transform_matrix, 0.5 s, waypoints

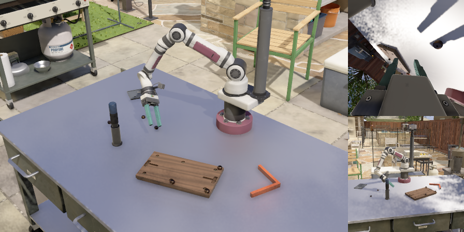R 321 -198 70, 39 69 -60, -87 6 -50, 44. Camera 1370 1070 1114, -58 -63 -52, -72 69 -3
matrix: 0.312 -0.865 0.392 0.321 -0.717 0.056 0.695 -0.198 -0.623 -0.498 -0.603 0.070; gripper: 0.044

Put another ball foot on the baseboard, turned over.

matrix: -0.179 -0.746 0.641 0.284 -0.396 0.651 0.647 -0.232 -0.900 -0.138 -0.412 0.047
